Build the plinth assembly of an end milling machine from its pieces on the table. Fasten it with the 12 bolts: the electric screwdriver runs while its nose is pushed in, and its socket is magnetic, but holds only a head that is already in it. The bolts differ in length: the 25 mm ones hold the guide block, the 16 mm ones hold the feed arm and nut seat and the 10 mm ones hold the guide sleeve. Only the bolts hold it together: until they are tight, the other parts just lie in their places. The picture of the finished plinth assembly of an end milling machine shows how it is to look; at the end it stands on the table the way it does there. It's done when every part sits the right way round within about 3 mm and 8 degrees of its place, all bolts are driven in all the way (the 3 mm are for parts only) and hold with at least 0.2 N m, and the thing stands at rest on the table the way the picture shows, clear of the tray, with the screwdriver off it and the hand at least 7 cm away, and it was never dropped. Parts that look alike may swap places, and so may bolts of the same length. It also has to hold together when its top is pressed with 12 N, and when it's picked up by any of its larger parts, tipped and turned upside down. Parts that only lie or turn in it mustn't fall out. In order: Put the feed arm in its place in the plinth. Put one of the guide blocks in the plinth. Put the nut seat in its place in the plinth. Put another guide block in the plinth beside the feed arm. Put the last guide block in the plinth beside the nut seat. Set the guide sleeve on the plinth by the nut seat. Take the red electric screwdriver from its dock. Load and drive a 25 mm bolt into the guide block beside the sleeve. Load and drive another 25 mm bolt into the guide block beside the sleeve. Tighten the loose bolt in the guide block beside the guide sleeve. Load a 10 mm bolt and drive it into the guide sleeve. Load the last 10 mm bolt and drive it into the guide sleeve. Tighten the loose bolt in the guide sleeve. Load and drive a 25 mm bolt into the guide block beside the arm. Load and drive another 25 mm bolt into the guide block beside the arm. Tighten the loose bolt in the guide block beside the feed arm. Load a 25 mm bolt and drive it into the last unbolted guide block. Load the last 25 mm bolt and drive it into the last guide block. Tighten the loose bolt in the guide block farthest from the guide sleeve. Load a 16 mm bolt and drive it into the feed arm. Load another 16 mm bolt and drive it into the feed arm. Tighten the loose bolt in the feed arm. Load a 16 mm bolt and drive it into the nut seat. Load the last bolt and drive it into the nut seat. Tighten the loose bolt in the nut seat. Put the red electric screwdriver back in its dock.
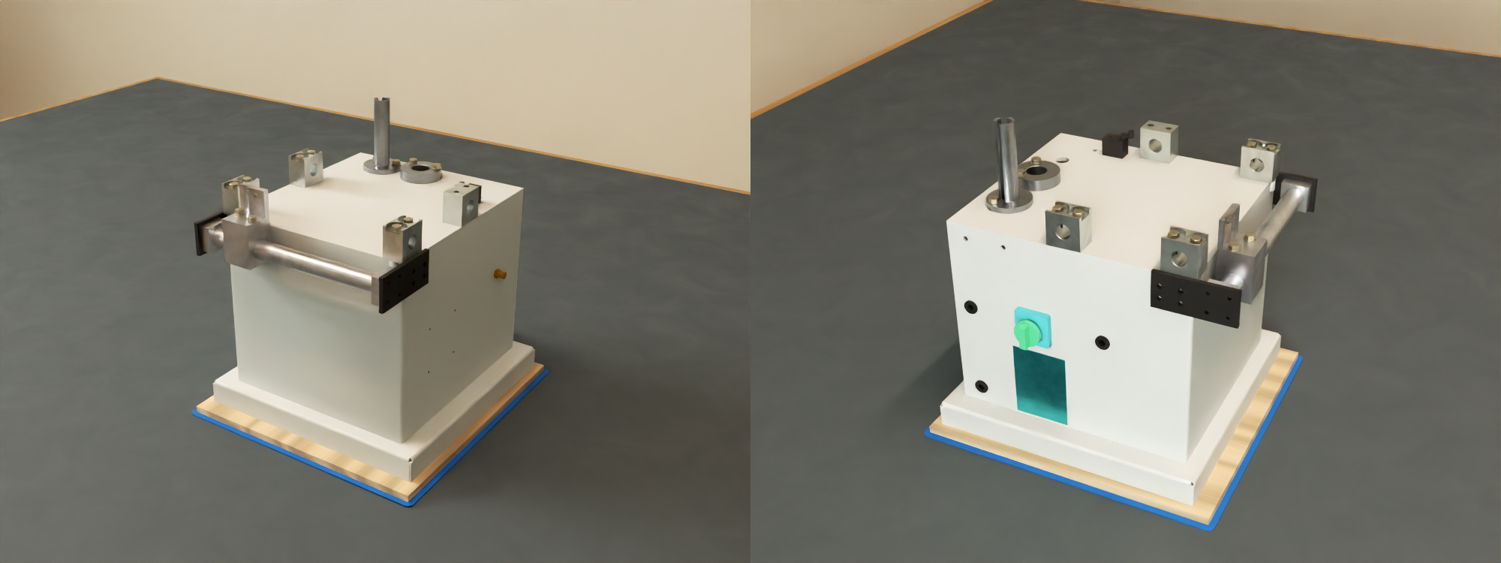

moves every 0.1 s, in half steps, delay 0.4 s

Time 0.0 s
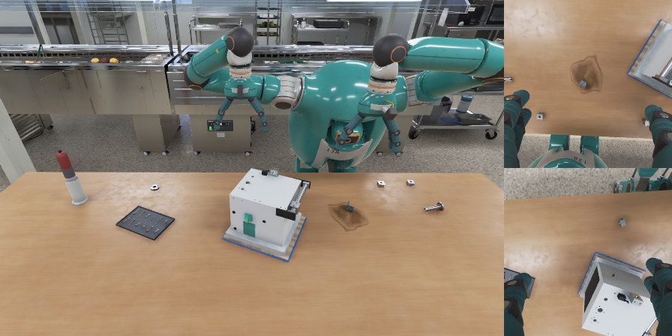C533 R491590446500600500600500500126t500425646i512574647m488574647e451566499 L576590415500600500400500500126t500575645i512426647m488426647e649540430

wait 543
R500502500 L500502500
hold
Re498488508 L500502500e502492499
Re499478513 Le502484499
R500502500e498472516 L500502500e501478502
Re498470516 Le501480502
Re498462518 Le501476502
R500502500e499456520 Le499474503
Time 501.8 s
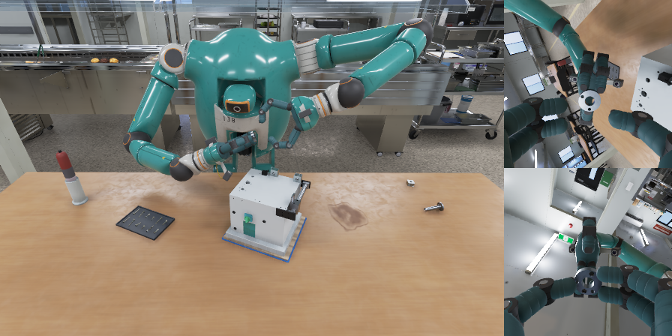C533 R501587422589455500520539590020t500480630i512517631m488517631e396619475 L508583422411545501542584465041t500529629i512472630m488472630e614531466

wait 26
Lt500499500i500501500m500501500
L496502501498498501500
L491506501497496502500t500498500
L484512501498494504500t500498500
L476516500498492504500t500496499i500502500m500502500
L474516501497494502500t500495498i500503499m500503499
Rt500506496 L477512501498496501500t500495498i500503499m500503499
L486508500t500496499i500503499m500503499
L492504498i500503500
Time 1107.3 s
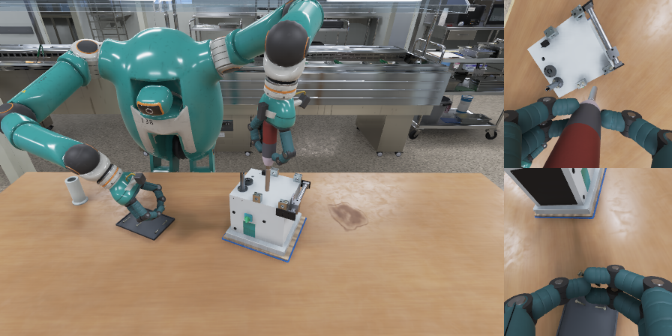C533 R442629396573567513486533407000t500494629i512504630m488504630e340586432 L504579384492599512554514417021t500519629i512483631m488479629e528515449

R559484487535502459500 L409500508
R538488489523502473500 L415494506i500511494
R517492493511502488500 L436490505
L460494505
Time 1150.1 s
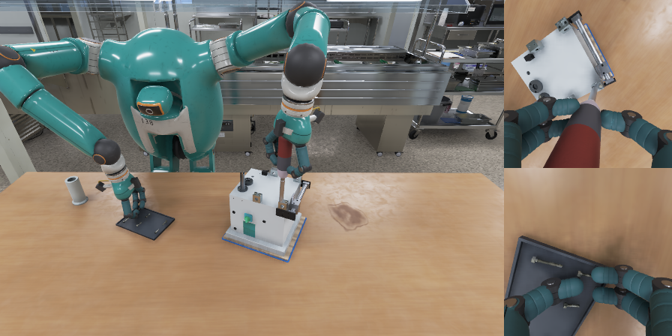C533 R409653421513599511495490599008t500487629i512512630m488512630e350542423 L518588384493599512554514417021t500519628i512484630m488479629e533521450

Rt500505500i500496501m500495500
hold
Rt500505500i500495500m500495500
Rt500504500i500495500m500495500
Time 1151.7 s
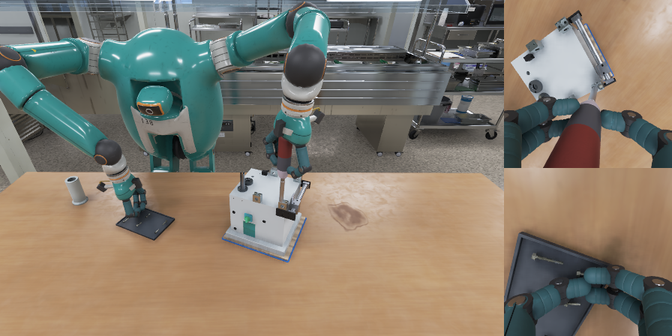C533 R410653421513599511495490599000t500494629i512504629m488504630e351542423 L518589384493599512554514417021t500519628i512484630m488479629e533521450

R501494497 L500506500
R502488499 L500510500
R500476500
R498468501 L500510500
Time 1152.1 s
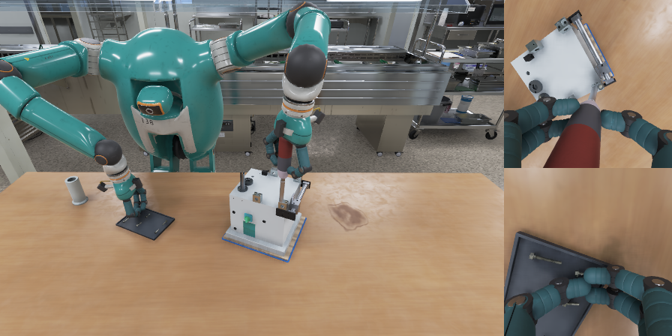C533 R409653421513599511495490599000t500494629i512504629m488504630e344550423 L518589384493599512554514417021t500519628i512484630m488479629e533521450

R500470500i500499500
R502480499
hold
hold
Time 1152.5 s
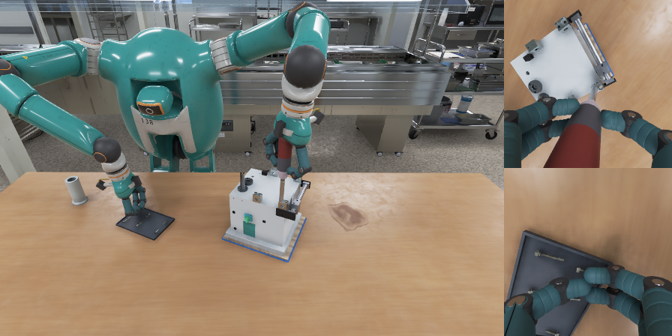C533 R409650421513599511495490599000t500494629i512504630m488504630e342547424 L518589384493599512554514417021t500519628i512484630m488479629e533521450

L500508500
R500500500
Lm500510495
L500508500
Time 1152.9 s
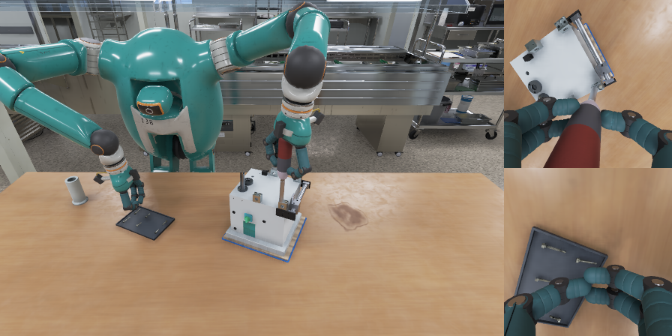C533 R409646421513599511495490599000t500494629i512504630m488504630e342545424 L518589384492599512554514417021t500519628i512484630m488479629e533521450

hold
L501510502
hold
hold
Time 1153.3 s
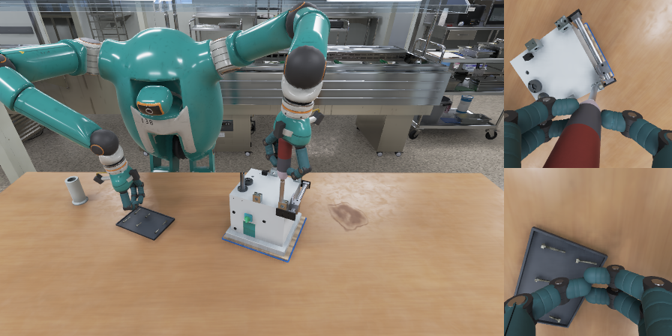C533 R409646421513599511495490599000t500494629i512504630m488504630e342545424 L518589384492599512554514417022t500520628i512483630m488479629e533521450

hold
hold
hold
hold
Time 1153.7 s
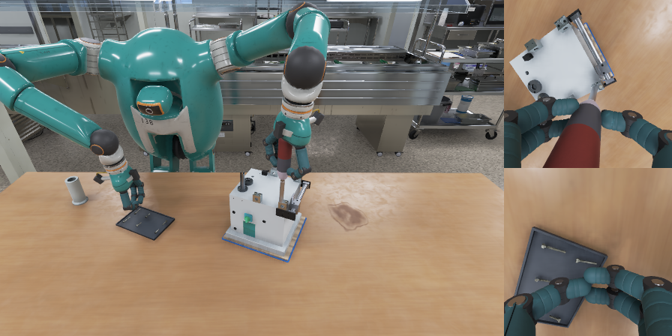C533 R409646421513599511495490599000t500494629i512504630m488504630e342545424 L518589384492599512554514417022t500520628i512483630m488479629e533521450

hold
hold
hold
hold
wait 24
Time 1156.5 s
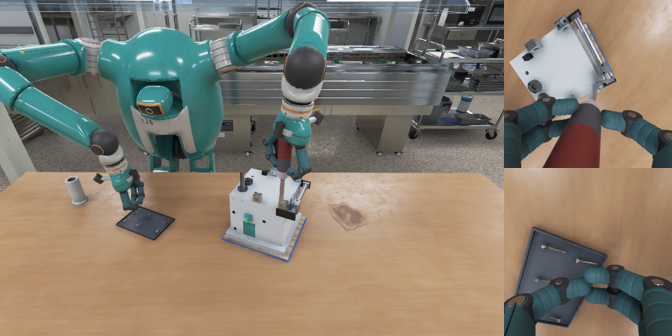C533 R409646421513599511495490599000t500494629i512504630m488504630e342545424 L518589384492599512554514417022t500520628i512483630m488479629e533521450

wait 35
L501502502
L501490502
L501484502
L502482499t500488494
L503480498
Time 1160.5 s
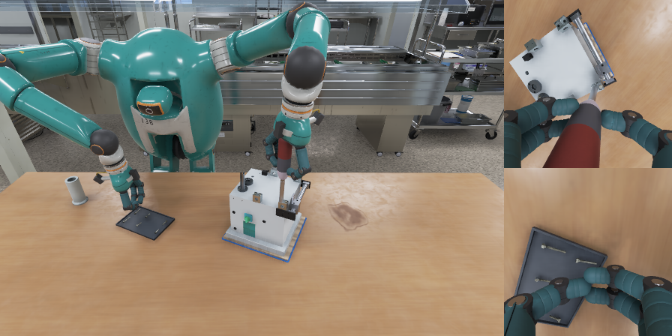C533 R409646421513599511495490599000t500494629i512504630m488504630e342545424 L518589384492599512554514417022t500520628i512483630m488479629e533521450

L505492497
L507500496
L510500493
L508500494
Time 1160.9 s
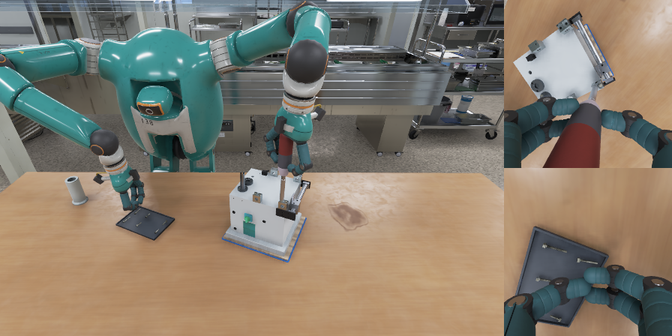C533 R409646420513599510495490599000t500494629i512504630m488504630e342545424 L519586384492599512554515417022t500520629i512483630m488480629e533520450

L508500497
L504500499
hold
hold
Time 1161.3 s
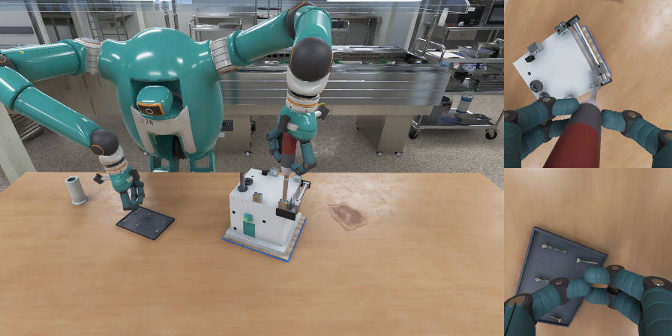C533 R409646420513599511495490599000t500494629i512504630m488504630e342545424 L520586383492599513554515417022t500520629i512483630m488479629e532520450

hold
hold
hold
hold
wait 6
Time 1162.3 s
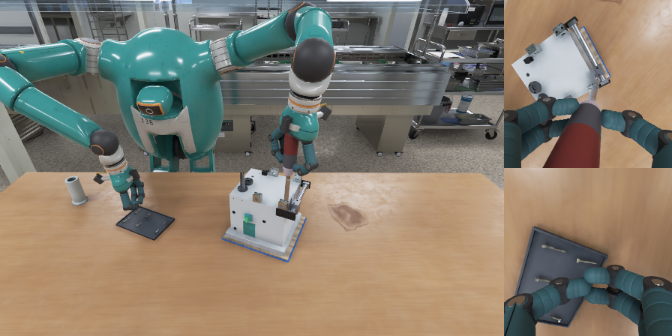C533 R409646421513599511495490599000t500494629i512504630m488504630e342545424 L521586383492599513554515417022t500520629i512483630m488479629e532521449

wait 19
Lt500488493
hold
hold
hold
hold
hold
hold
hold
hold
hold
Li500512493
hold
hold
hold
hold
hold
hold
hold
hold
hold
L500502500
L502504499
L500504500m500510496
hold
L500502500
hold
L500502500
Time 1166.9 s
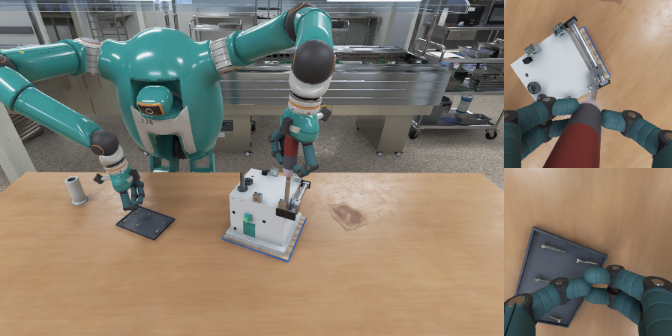C533 R409646421513599511495490599000t500494629i512504630m488504630e342545424 L521587383492599513554515417022t500520629i512483630m488479629e532521449

L500502500
L500504500
L500506500
L500508500
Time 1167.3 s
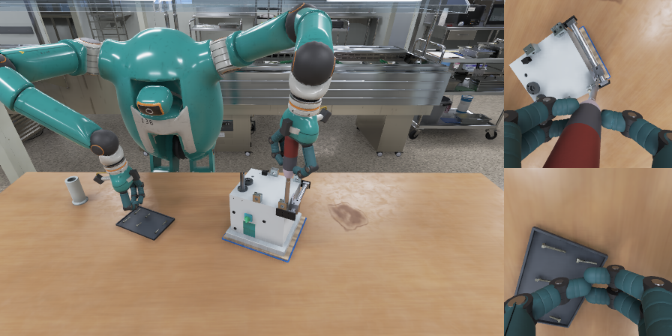C533 R409646421513599511495490599000t500494629i512504630m488504630e342545424 L521587382492599513554515417022t500520629i512483630m488480630e532521449

L500510500
L500510500
hold
L500508500
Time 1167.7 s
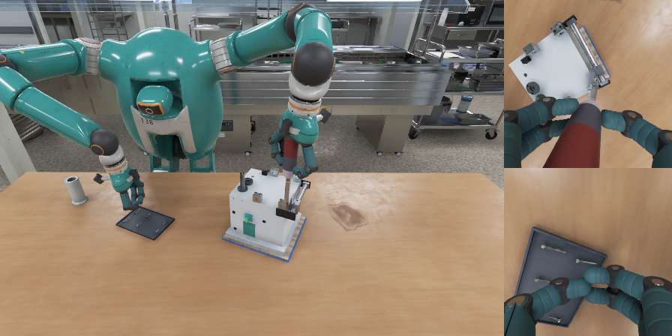C533 R409646421513599511495490599000t500494629i512504630m488504630e342545424 L521588382492599512554515417022t500520629i512483630m488479630e532521449

hold
L500508500
L500510500
L500510500
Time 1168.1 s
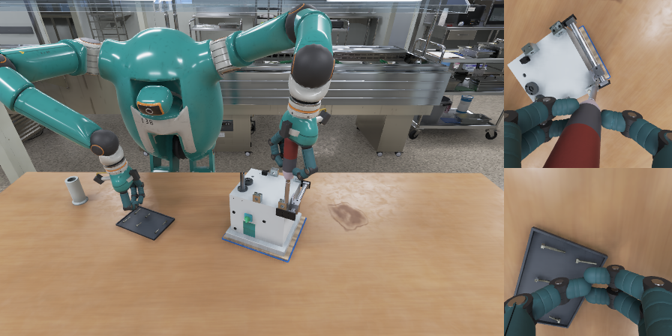C533 R409646421513599511495490599000t500494629i512504630m488504630e342545424 L521588382492599513554515417022t500520629i512483630m488479630e532522449

L500510500
L500510500
hold
hold
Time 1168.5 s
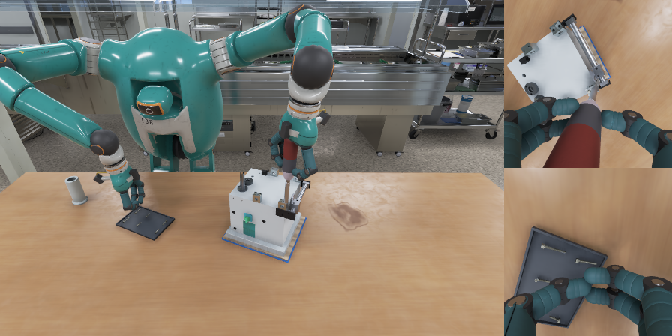C533 R409646421513599511495490599000t500494629i512504630m488504630e342545424 L521589382492599512554515417022t500520629i512483630m488479630e532522449

hold
hold
L501508502
hold
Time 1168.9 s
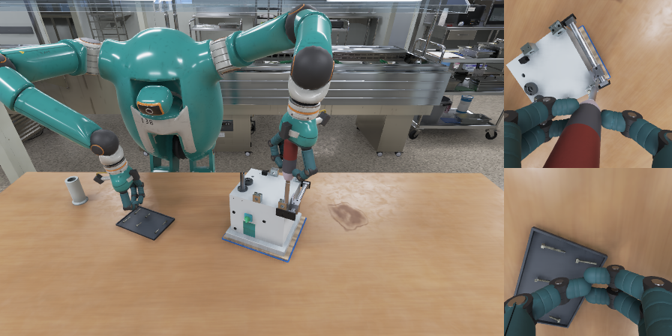C533 R409646421513599511495490599000t500494629i512504630m488504630e342545424 L521589382492599512554515417022t500520629i512483630m488479630e532522449

hold
L500508500
hold
hold
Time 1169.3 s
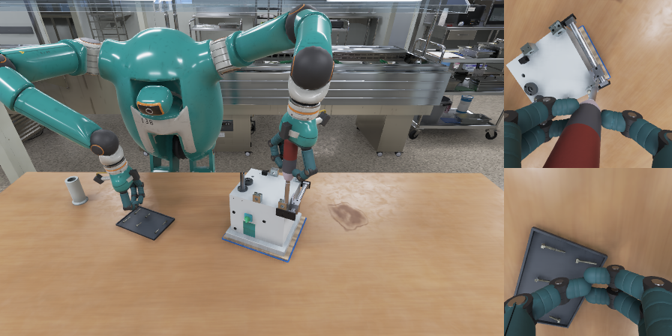C533 R409646421513599511495490599000t500494629i512504630m488504630e342545424 L521589383492599512554515417022t500520629i512483630m488479630e532522449

hold
hold
L500510500
hold
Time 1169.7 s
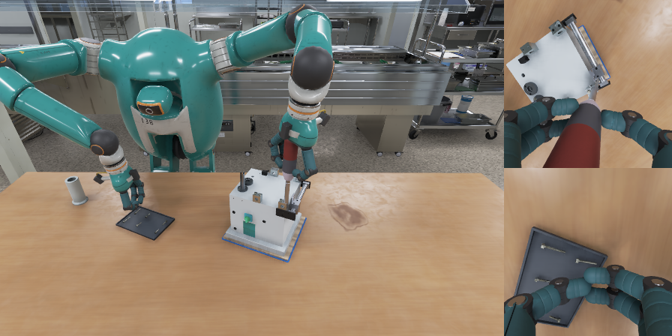C533 R409646421513599511495490599000t500494629i512504630m488504630e342545424 L521589382492599512554515417022t500520629i512483630m488480630e532522449

hold
hold
L501508502
hold
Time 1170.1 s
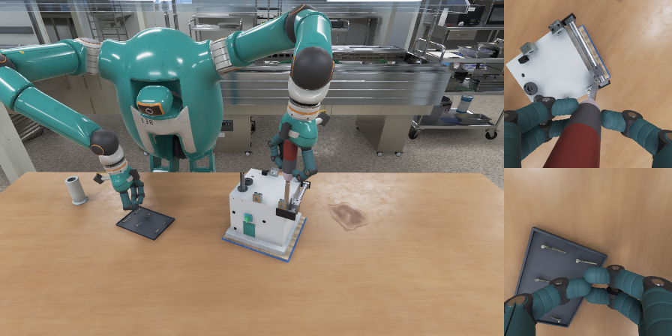C533 R409646421513599511495490599000t500494629i512504630m488504630e342545424 L521589382492599512554515417022t500520629i512483630m488480630e532522449

hold
hold
hold
hold
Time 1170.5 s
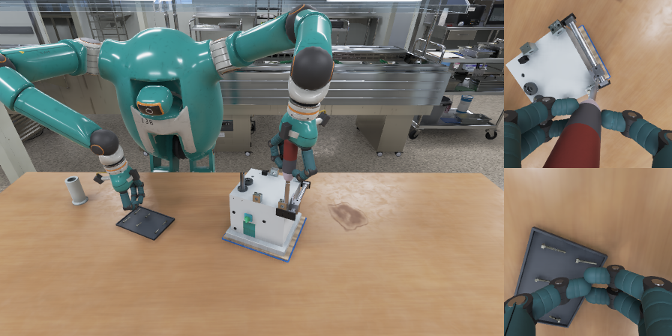C533 R409646421513599511495490599000t500494629i512504630m488504630e342545424 L521589382492599512554514417022t500520629i512483630m488480630e532522449

hold
hold
hold
hold
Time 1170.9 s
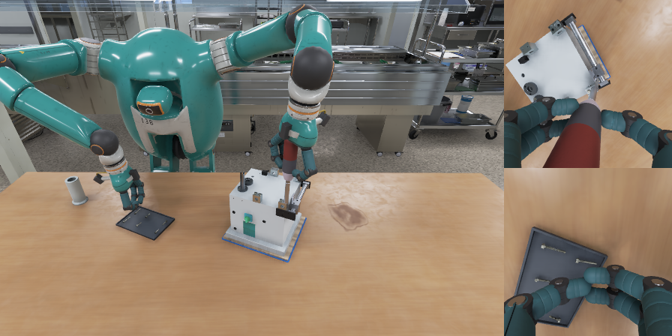C533 R409646421513599511495490599000t500494629i512504630m488504630e342545424 L521589382492599512554514417022t500520629i512483630m488480630e532522449

hold
hold
hold
hold
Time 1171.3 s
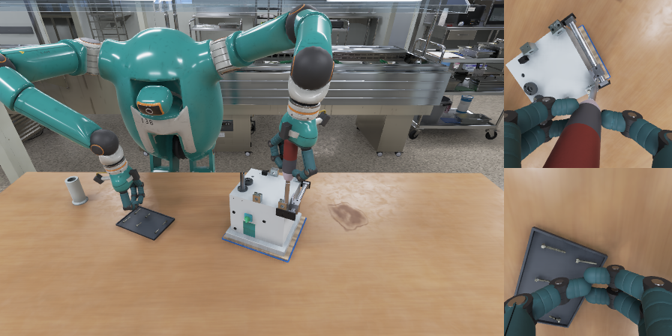C533 R409646421513599511495490599000t500494629i512504630m488504630e342545424 L521589382492599512554514417022t500520629i512483630m488480630e532522449

hold
hold
hold
hold
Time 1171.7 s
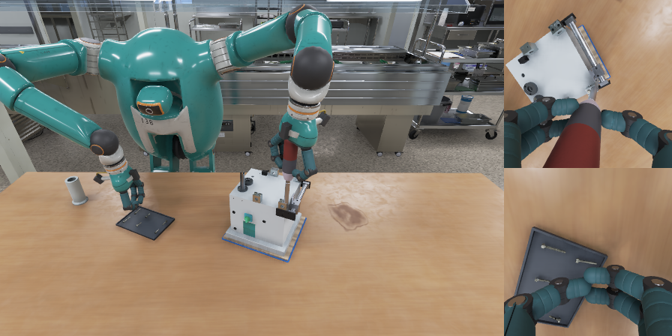C533 R409646421513599511495490599000t500494629i512504630m488504630e342545424 L521589382492599512554514417022t500520629i512483630m488480630e532522449

hold
hold
hold
hold
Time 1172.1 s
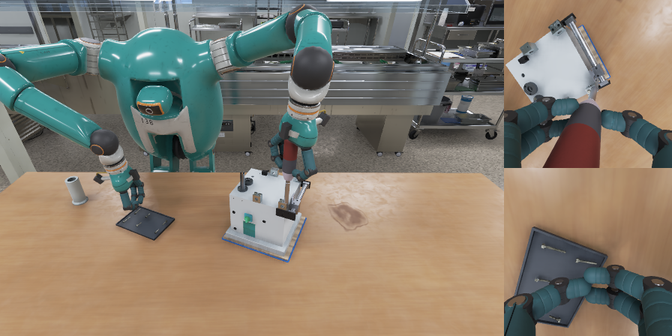C533 R409646421513599511495490599000t500494629i512504630m488504630e342545424 L521589382492599512554514417022t500520629i512483630m488480630e532522449

Li500512494
hold
hold
Lm500510495
